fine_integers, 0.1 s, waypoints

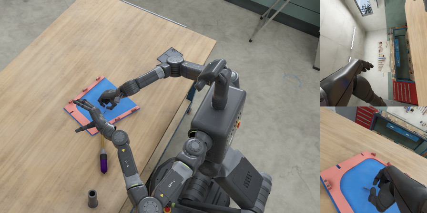R 591 56 31, 3 25 -97, 100 -1 2, 0, tips 18 36 106, 18 58 108, 6 44 74, -10 40 66, -21 39 59. L 558 335 327, 88 33 -33, -46 75 -48, 96, tips 15 12 123, 21 -106 124, 4 -107 125, -13 -107 121, -27 -102 104. Base. Camera 1 1030 1631, 17 -57 -80, -89 -44 12
59126,5616,3083,-21116,-20872,-2921,0,1783,3604,10648,1846,5797,10812,630,4390,7445,-960,4033,6597,-2096,3884,5918,55820,33472,32670,-8216,17245,-1174,9600,1515,1241,12295,2134,-10575,12421,385,-10667,12541,-1258,-10671,12145,-2736,-10151,10376,0,0,0

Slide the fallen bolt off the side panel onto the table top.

59088,6167,2622,-21117,-20873,-2918,0,1792,3608,10649,1841,5799,10816,629,4397,7462,-958,4035,6557,-2093,3883,5927,55826,33469,32667,-8296,17375,-1210,9600,1537,1173,12272,2135,-10574,12439,442,-10680,12524,-1268,-10643,12125,-2856,-10478,10236,15,-3,0
